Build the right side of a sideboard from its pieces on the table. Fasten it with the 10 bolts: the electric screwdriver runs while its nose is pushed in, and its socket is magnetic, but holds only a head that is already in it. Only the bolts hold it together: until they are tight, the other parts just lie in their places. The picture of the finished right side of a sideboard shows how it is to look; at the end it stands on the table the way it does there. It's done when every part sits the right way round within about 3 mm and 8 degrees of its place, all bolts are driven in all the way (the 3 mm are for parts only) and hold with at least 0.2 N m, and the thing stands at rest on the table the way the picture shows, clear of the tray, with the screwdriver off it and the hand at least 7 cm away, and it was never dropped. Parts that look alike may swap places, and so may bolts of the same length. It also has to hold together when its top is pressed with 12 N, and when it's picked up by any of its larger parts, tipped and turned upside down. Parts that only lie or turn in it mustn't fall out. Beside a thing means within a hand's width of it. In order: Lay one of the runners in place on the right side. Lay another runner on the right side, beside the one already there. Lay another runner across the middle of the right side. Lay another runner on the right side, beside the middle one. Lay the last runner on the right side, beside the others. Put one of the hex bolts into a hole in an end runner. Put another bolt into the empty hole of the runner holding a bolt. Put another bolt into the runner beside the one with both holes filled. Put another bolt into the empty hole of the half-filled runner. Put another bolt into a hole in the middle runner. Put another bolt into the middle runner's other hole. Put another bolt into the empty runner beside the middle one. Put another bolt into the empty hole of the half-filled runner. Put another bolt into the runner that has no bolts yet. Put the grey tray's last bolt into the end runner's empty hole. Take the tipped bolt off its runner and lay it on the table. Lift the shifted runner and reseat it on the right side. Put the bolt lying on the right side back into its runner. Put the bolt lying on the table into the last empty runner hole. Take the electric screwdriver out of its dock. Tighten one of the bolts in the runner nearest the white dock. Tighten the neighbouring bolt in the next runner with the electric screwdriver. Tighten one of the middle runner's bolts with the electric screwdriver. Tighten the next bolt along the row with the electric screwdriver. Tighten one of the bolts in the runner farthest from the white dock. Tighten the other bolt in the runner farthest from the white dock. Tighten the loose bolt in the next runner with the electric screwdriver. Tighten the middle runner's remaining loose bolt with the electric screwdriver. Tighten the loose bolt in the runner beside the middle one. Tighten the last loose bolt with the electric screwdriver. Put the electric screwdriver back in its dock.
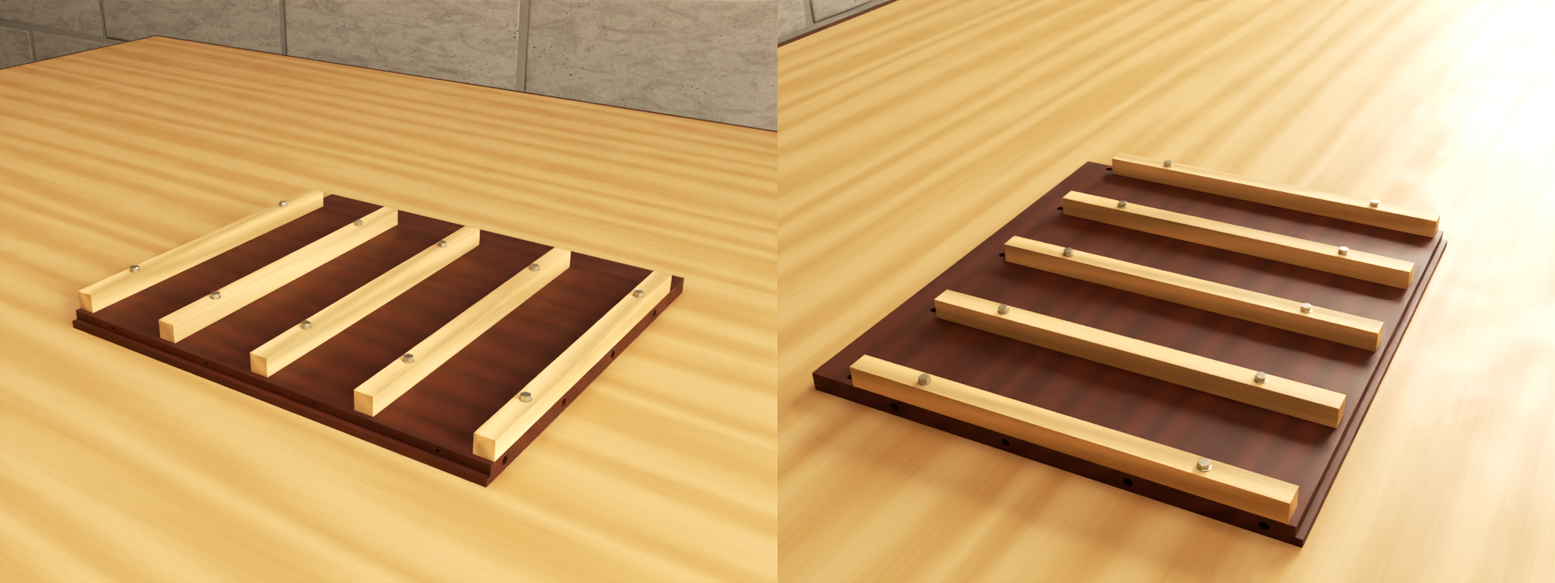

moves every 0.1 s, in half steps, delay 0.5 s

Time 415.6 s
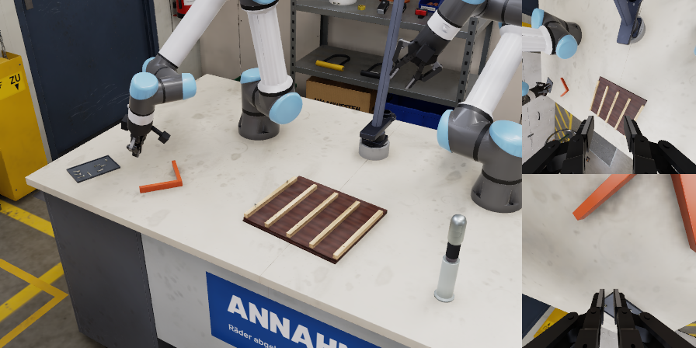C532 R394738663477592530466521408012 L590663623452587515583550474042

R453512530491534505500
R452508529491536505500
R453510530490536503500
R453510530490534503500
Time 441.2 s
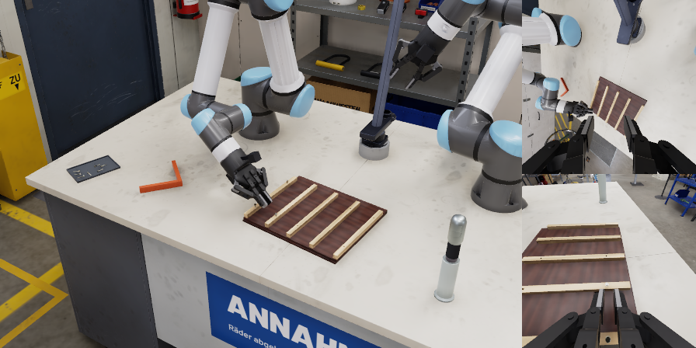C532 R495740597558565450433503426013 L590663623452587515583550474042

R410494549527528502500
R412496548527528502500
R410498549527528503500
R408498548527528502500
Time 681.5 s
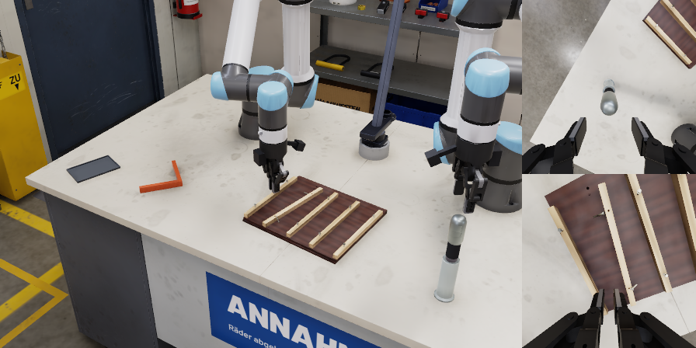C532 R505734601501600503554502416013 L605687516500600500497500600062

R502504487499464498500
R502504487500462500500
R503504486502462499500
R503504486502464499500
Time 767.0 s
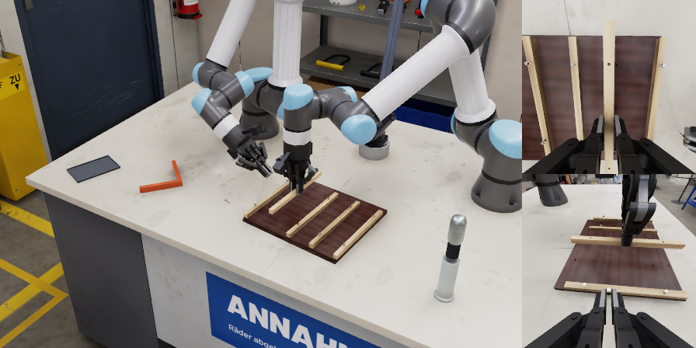C532 R500738628566562457445500416006 L520738604500600501421499561011

hold
L500500500
hold
hold
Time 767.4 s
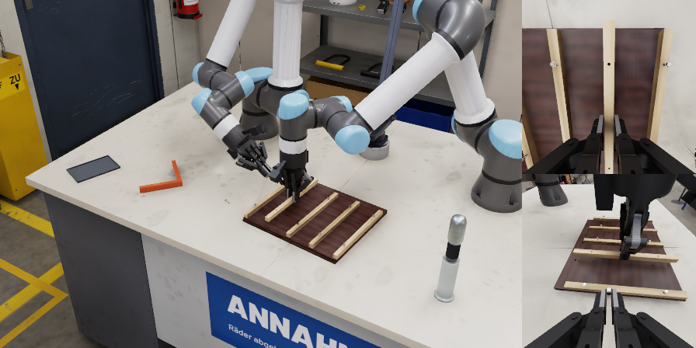C532 R500738628566562457445500416006 L518746606500600501421500562011

hold
hold
hold
hold
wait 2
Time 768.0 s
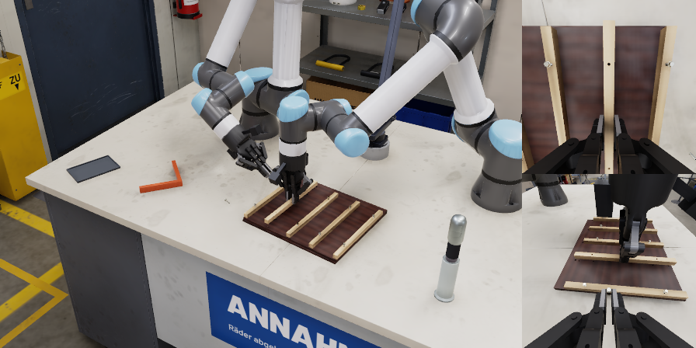C532 R500738628566562457445500416006 L518746606500600501421499562011

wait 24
L500504500
L500508500
L500510500
L499510498
L500510500
L500510500
L500508500
L501506502
L500506500
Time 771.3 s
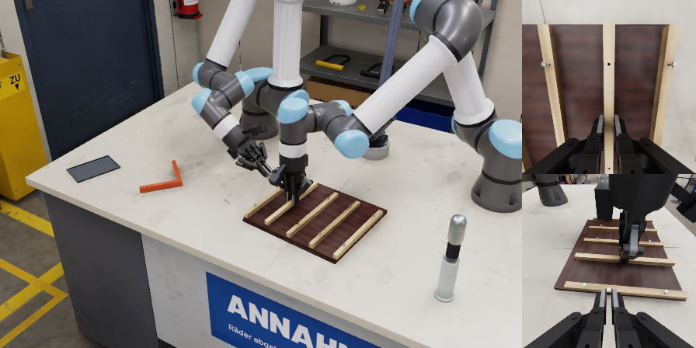C532 R500738628566562457445500416006 L517748606500600501421499562011

L500506500
hold
hold
hold
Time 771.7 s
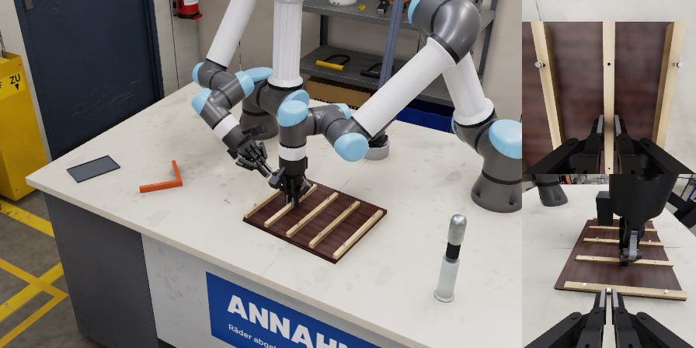C532 R500738628566562457445500416006 L517750606500600501421499562011

hold
hold
hold
hold
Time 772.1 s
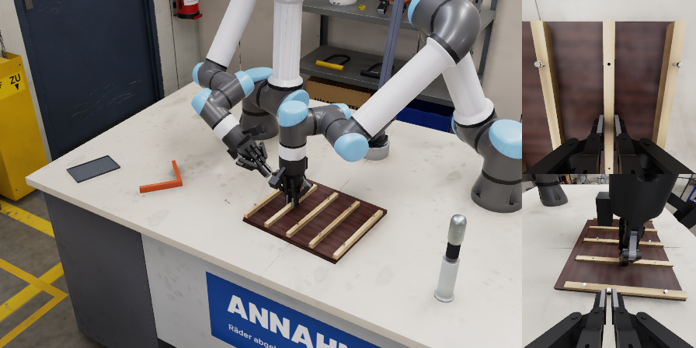C532 R500738628566562457445500416006 L517750606500600501421500562011

hold
hold
hold
hold
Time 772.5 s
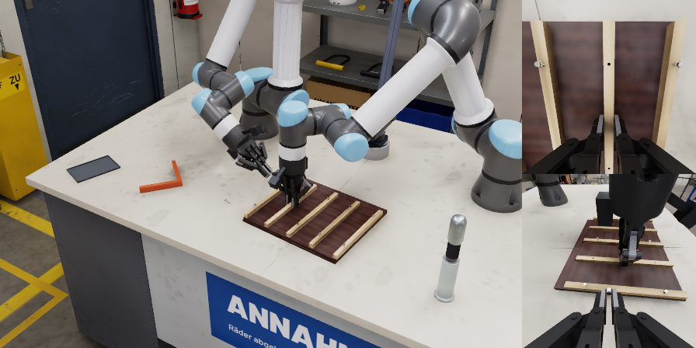C532 R500738628566562457445500416006 L517750606500600501421500562011

hold
hold
hold
hold
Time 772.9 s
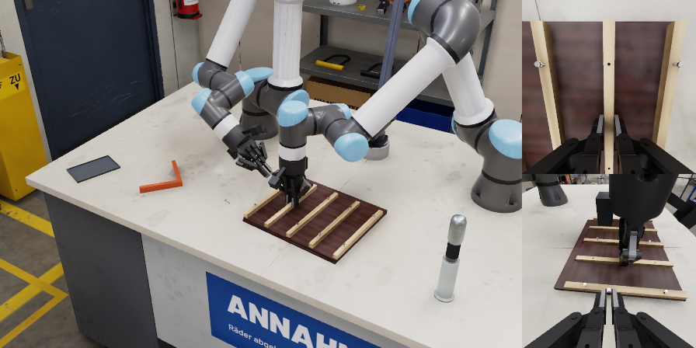C532 R500738628566562457445500416006 L517750606500600501421500562011

hold
hold
hold
hold
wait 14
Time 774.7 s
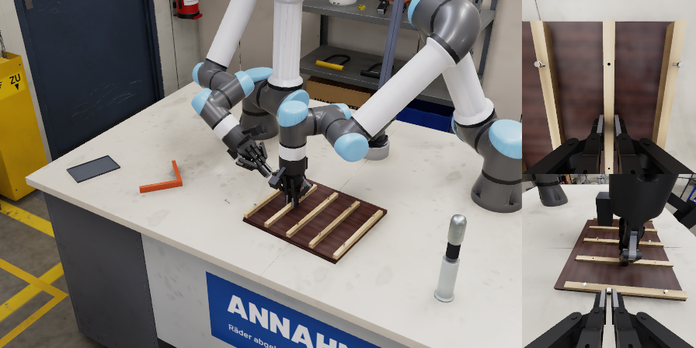C532 R500738628566562457445500416006 L517750606500600501421499562011

hold
hold
hold
hold
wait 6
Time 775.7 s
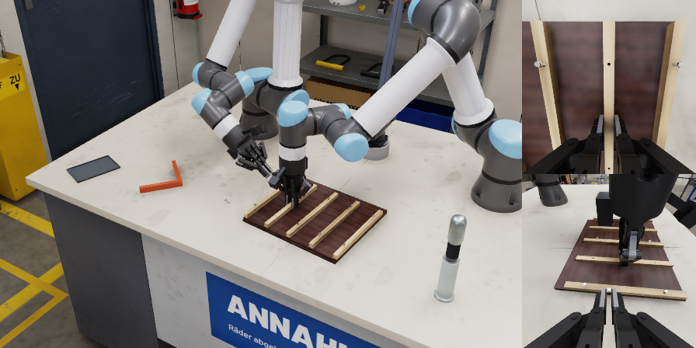C532 R500738628566562457445500416006 L517750606500600501421499562011

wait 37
L500506500500500500530
hold
hold
hold
L500496500
L500486500
R503496498 L501470497
R514488492 L502450496
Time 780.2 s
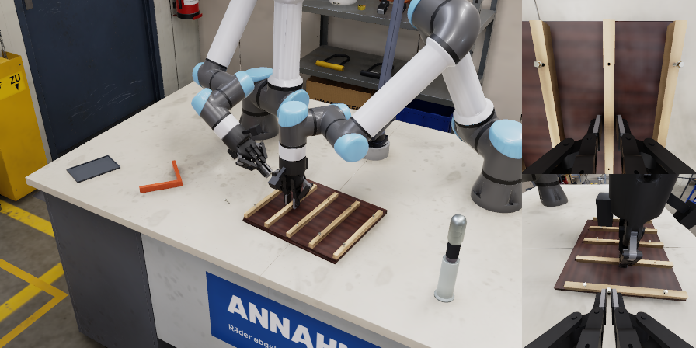C532 R500738628566562457445500416006 L517751606500600501421500562043

R527480484 L510438489500500500521
R551478472 L523428477
R567486465 L539428463
R574510463 L550428451
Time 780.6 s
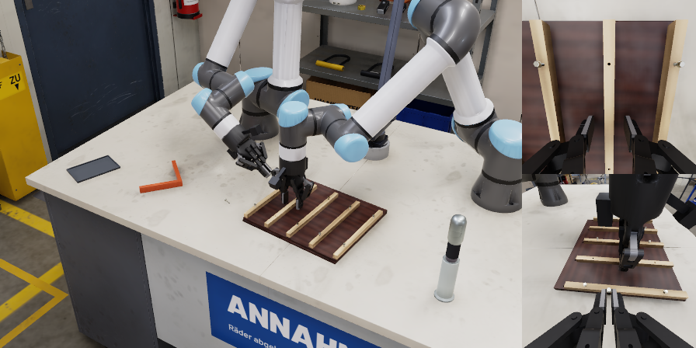C532 R500738628566562457445500416006 L517748606500600501421499562042

R568534469 L556432446
R550546482 L559434439
R529542494 L560436436
R514530501 L563442437
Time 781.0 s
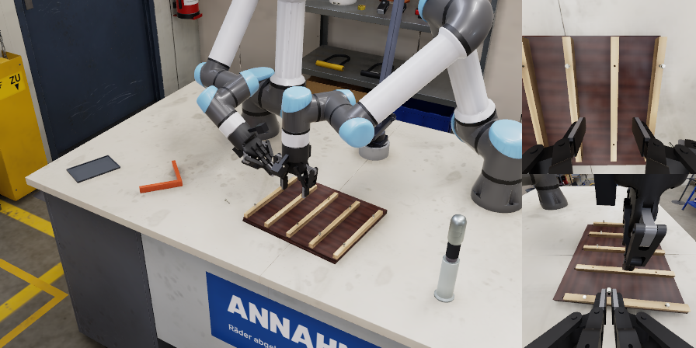C532 R508734623566562458446500416006 L521735602499600500421499562062

R507518503 L564446439
L562448435
L560450432
L561452431
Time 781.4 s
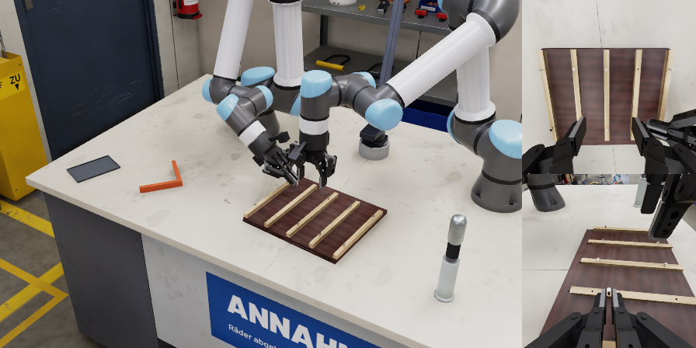C532 R521741618566563458446501416006 L533720590499600501422499562063

L565454429
L566458428
L568460427
L568460427
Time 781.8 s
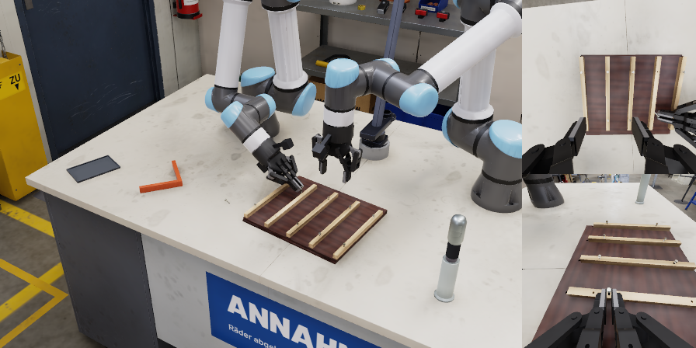C532 R522744618566562457446500416006 L547708576499600501421498562062

L566462428
L565466429
L569470429
L572474429
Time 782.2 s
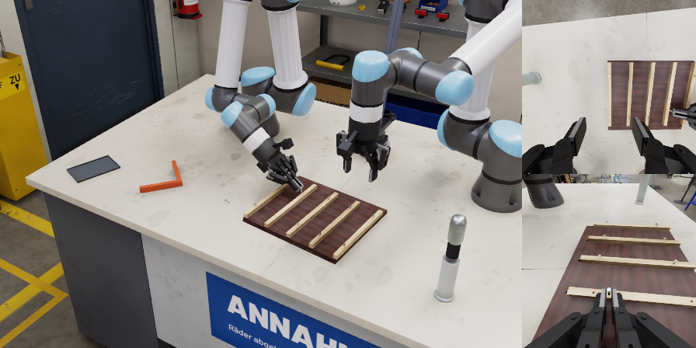C532 R522744618566562457445500416006 L561698561499600501422498562063

L574478428
L574486425
L576494424
L576500424
